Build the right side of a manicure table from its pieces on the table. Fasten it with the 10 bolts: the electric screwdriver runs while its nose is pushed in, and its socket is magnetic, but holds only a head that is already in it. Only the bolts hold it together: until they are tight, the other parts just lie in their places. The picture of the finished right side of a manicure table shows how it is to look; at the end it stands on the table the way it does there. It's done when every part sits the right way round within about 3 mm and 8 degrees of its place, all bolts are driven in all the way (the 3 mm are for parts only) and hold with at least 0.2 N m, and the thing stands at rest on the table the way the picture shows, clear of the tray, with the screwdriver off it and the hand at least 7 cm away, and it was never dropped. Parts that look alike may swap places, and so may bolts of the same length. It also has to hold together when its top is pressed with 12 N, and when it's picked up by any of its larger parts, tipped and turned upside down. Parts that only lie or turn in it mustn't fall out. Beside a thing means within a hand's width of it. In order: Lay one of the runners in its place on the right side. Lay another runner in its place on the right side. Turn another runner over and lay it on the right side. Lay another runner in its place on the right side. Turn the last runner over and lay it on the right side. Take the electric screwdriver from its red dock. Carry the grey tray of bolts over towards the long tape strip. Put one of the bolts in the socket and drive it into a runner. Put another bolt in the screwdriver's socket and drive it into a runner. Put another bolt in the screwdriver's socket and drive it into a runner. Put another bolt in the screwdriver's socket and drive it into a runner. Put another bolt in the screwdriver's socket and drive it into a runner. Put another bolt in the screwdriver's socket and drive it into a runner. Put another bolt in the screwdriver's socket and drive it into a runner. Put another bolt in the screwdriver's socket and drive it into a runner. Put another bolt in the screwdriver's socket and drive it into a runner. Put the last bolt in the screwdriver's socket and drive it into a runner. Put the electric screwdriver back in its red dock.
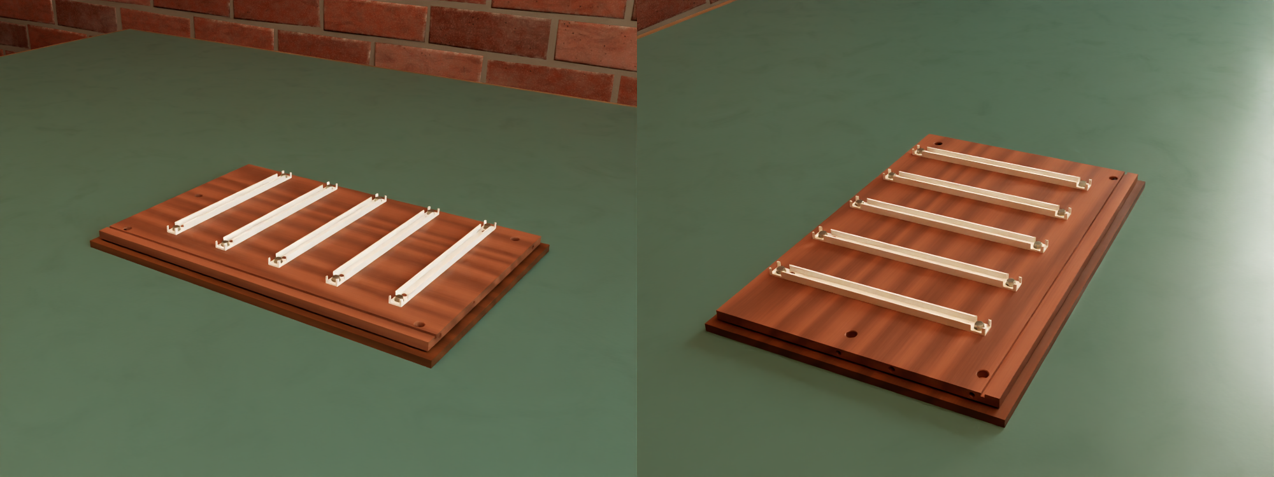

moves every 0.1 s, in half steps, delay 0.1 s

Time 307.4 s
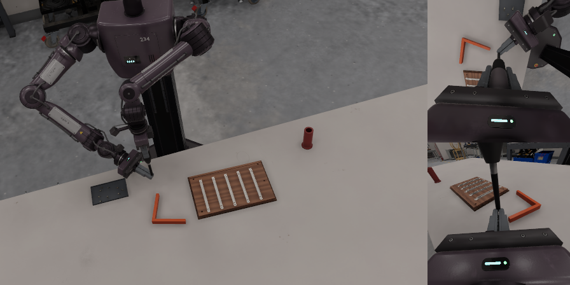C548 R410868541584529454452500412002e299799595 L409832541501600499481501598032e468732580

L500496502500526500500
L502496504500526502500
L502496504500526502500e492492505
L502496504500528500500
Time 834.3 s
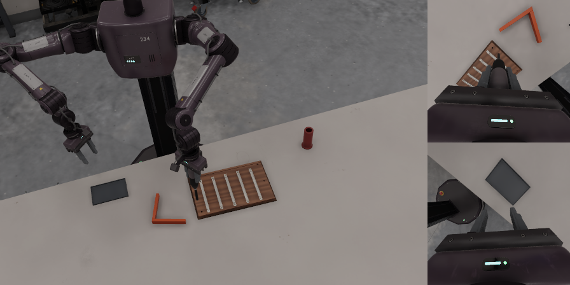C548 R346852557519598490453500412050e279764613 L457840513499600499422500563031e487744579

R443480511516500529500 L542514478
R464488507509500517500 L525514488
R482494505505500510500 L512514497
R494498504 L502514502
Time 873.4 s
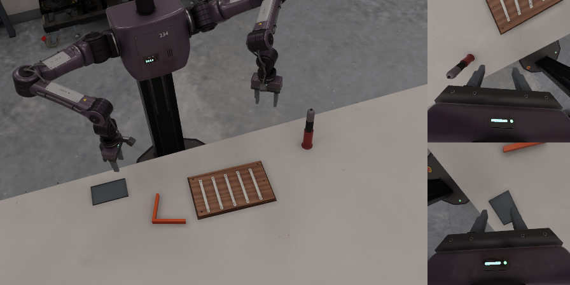C548 R380849543500600500485500401050e314759570 L524818585500600498405501532060e538739658

L413498493
L425498494e479474464
L446500496
L468496499
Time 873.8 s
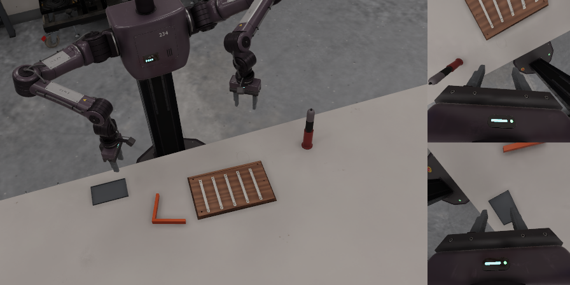C548 R380849543500600500485500401050e315758570 L505818583500600498405501532060e534733651

L484498501
hold
hold
hold
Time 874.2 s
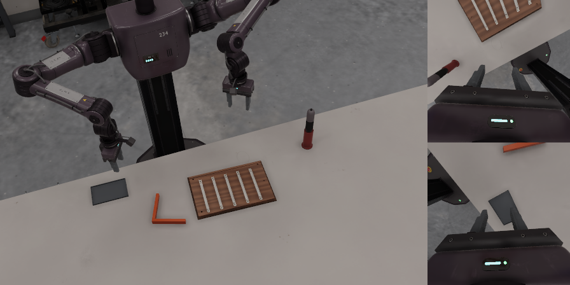C548 R380849543500600500485500401050e314758570 L500818582500600498405500532060e533732649

hold
L500498502
hold
hold
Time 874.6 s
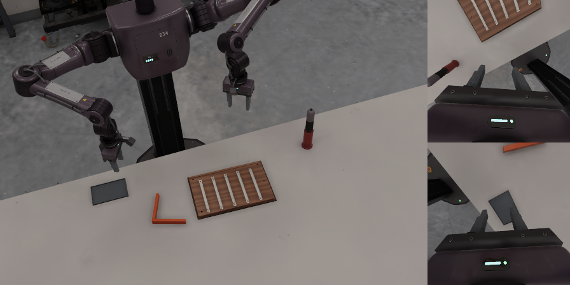C548 R380849543500600500485500401050e314758570 L500818582499600498405500532060e533732649

hold
hold
hold
hold
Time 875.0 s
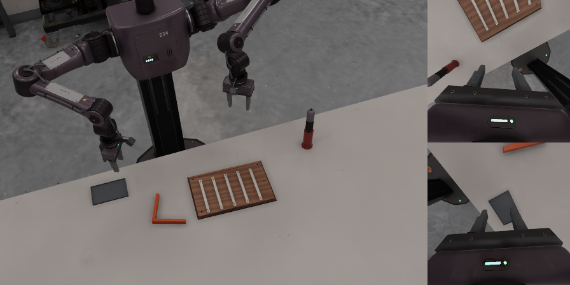C548 R380849543500600500485500401050e314758570 L500818582499600498405500532060e533732649

done
